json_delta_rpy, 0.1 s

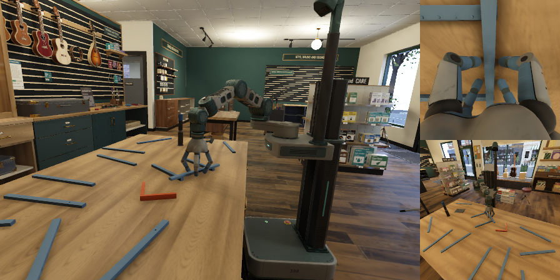R 556 277 26, 0 0 -100, -2 100 0, 56, tips 0 -37 157, 37 0 158, 0 38 158, -38 0 158. Base. Camera 474 1295 398, 2 -98 -21, -100 -3 4

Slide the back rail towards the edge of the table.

{"arm": {"grip": 0.31, "thumb": {"thumb_x": 0.0, "thumb_y": 5.1, "thumb_z": 0.8}, "index": {"index_x": -4.9, "index_y": 0.0, "index_z": 0.0}, "middle": {"middle_x": 0.0, "middle_y": -4.9, "middle_z": -0.1}, "ring": {"ring_x": 4.9, "ring_y": 0.0, "ring_z": 0.0}}}
